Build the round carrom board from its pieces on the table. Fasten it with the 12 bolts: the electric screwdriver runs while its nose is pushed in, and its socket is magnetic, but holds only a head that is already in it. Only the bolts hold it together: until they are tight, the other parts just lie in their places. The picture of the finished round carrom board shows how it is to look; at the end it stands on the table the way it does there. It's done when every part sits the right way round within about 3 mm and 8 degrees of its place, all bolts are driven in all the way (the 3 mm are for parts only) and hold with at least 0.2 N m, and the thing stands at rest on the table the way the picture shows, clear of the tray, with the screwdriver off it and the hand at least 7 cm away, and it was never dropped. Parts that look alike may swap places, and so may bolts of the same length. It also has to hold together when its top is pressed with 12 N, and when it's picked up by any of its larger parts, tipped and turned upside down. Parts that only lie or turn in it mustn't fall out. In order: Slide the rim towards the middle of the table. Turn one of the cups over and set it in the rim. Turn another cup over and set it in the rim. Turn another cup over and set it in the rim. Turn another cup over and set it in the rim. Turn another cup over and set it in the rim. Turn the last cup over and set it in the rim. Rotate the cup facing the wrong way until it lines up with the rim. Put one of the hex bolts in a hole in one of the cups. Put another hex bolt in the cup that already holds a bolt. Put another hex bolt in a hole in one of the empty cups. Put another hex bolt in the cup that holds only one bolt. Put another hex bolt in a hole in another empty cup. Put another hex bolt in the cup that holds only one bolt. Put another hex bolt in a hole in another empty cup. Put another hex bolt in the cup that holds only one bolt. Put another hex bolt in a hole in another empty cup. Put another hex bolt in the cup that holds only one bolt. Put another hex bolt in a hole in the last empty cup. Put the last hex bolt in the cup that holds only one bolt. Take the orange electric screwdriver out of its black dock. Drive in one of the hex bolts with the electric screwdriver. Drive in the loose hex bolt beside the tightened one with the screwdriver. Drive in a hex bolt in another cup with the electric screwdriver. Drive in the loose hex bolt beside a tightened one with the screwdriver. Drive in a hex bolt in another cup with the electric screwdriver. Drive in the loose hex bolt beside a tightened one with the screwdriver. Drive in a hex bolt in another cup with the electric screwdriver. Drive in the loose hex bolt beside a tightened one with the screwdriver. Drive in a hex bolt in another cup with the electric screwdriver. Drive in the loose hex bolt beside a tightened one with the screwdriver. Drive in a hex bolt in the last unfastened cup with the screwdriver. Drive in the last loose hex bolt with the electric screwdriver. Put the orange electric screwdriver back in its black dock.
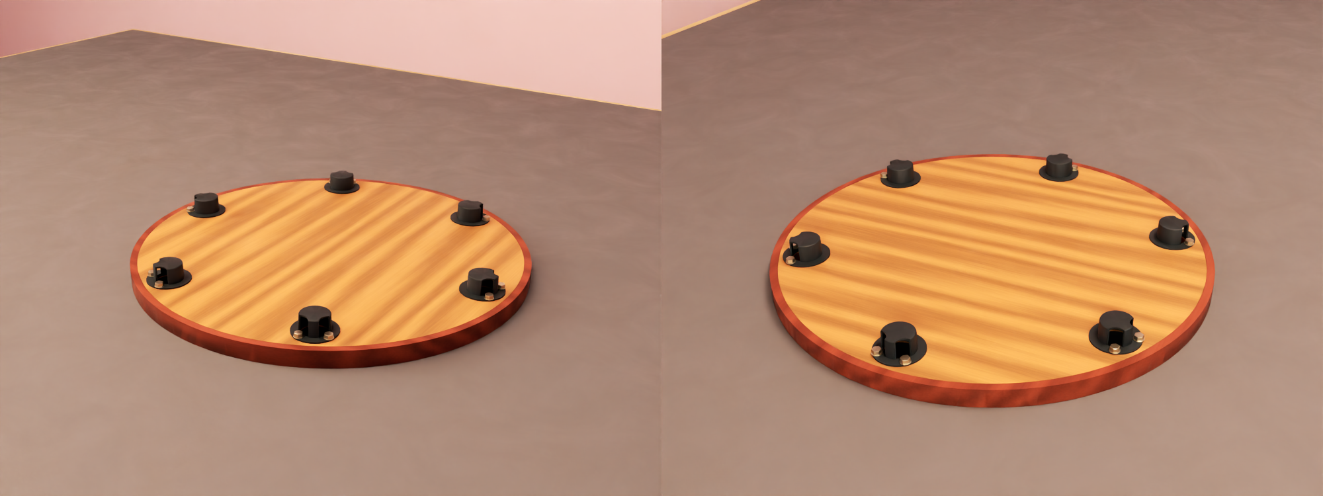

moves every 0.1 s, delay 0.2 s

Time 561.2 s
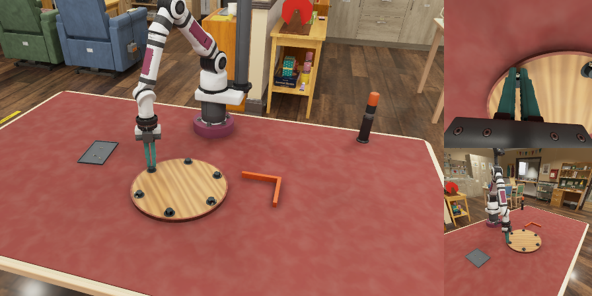C533 R443679493502600492599499513006

hold
hold
hold
hold
hold
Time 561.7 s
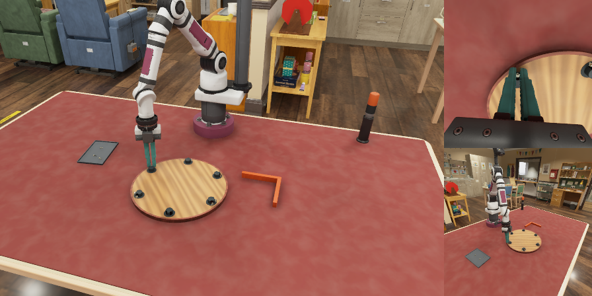C533 R443679493502600492599499513006

hold
hold
R500501500
R500501501
